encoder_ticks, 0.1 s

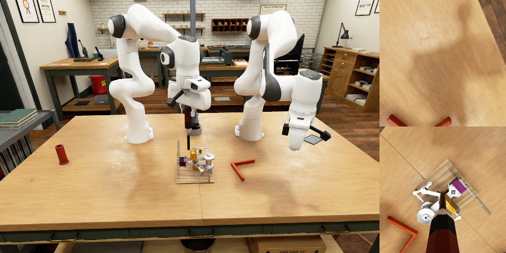R joints 16 -5 21 122 2 63 78, 474 -45 343, -1 -1 -100, -67 -74 1, 28. L joints -6 2 5 133 -1 45 60, 572 371 230, 0 0 -100, 87 -49 0, 14. Camera 1300 -54 674, -90 2 -43, 2 100 -1
2226,1991,2288,3439,2069,2767,2938,28,1976,2068,2106,3559,2042,2565,2729,14

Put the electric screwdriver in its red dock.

2197,2015,2257,3417,2052,2762,2875,0,1976,2069,2106,3558,2042,2565,2729,14
